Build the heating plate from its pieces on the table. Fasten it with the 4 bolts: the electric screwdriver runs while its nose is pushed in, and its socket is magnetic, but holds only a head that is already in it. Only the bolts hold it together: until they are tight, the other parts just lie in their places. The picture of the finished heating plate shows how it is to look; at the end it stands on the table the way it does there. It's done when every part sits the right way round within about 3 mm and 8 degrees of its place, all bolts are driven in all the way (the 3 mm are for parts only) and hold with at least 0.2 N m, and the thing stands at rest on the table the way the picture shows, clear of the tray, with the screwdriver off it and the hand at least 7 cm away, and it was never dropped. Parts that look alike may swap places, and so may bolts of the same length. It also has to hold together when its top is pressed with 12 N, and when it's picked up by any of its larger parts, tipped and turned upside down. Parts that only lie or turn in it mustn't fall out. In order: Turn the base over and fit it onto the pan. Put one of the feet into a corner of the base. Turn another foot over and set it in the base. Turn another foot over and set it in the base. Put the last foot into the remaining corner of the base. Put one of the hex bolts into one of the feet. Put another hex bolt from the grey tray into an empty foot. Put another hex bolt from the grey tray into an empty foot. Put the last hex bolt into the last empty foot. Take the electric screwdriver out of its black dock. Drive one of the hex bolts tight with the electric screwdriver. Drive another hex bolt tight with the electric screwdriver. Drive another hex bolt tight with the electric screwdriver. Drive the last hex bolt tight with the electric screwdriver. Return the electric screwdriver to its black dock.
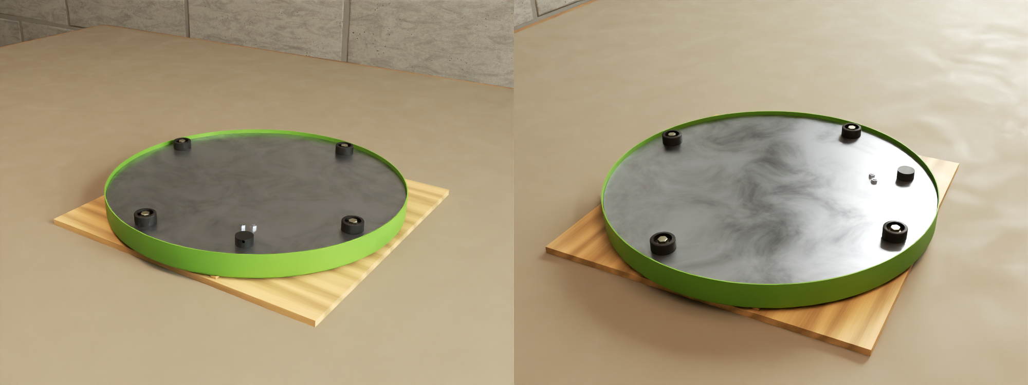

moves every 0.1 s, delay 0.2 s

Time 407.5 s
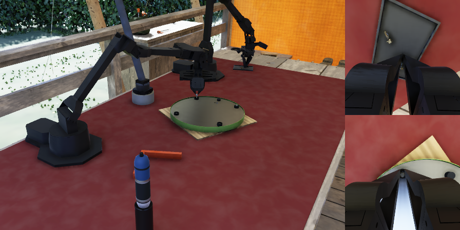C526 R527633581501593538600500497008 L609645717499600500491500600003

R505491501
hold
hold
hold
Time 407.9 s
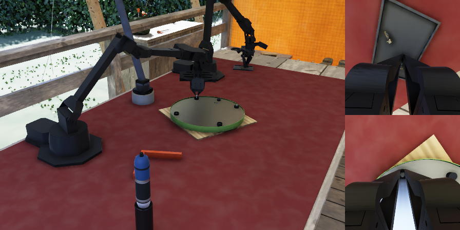C526 R527634581501593537600500498008 L609645717499600500491500600003

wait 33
R504489502
R503489503
R503489504
R502489505
hold
R502489506
hold
hold
hold
R503489505
R503490504
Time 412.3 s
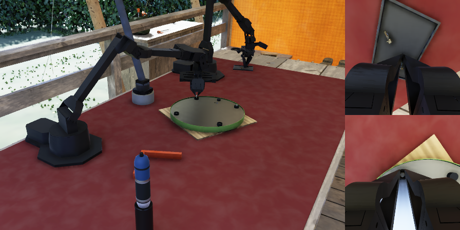C526 R527634581500593537600501497008 L609645717499600500491500600003

R504490503
R505491502
hold
hold
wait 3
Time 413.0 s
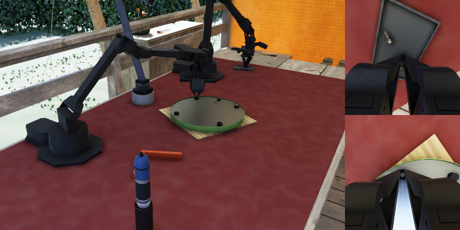C526 R527635581500593537600501497008 L609645717499600500491500600003

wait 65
R504489501502500498514
R504489501502500498510
hold
hold
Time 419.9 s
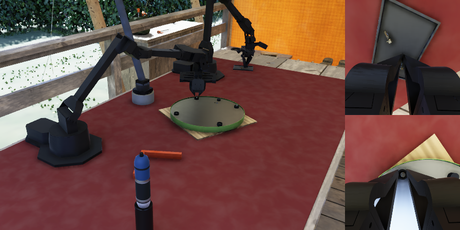C526 R527635581500593537600501497018 L609645717499600500491500600003

R505488501 L500498502
R505479501503500497500 L502492503501500498500
R506468502504501496500 L504486504
R507460501 L505477503502500497500
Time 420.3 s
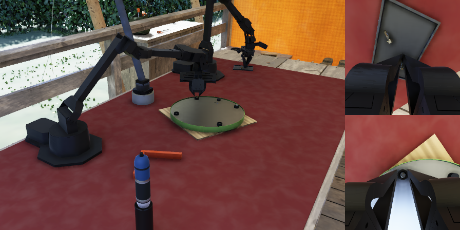C526 R526635581500593537600501498018 L609645717499600500491500600003

R507452501505502495500 L505469502502501497500
R507445499506504497500 L501465494500503497500
R507442497507507499505 L495464484498506497500
R506443493509510502500 L488465471495511497500
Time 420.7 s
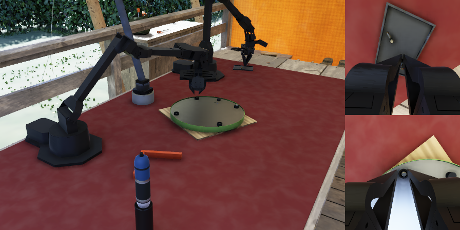C526 R526630581500592538600502497018 L608640716498600500492500600003

R506445489510513504500 L482466461493515498500
R505446487511515506500 L475470452491518499500
R504446486512516508500 L471472447490520499500
R502448486512517509500 L469474444489521498500
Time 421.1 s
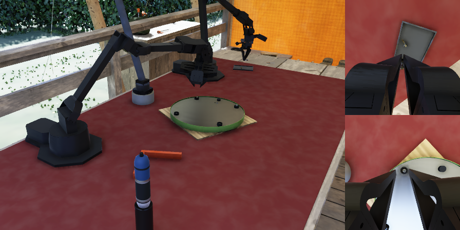C526 R527621579498590544598510485023 L603630706499600493505507600003

R501448486512517509500 L467475444489521498500
R501448486512517508500 L467476443489521498500
R501448486513517508500 L466477443488522499500
R501448486513518508500 L466478442488522499500
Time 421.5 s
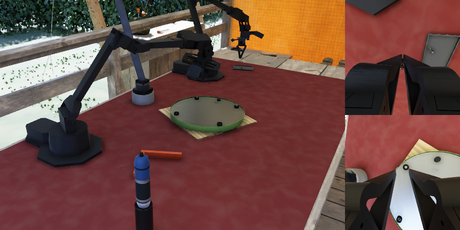C526 R527612574495584553592525469023 L593623689497598482527519594003

R501449485513518509504 L465479442488522499500
R501449485512518509500 L465480442488522499500
R500450486512517508500 L465481441488522499500
R499453488512516507497 L465483441488522500500
